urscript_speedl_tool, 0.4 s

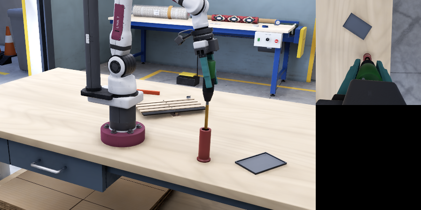R 178 323 1193, 23 97 -13, -50 0 -87, 37. Camera 600, 1 32 95, 100 -2 0

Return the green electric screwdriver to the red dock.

speedl(in_tool([-0.033, 0.003, 0.115, 0.00, 0.00, 0.00]), a=5)
rq_move(255)
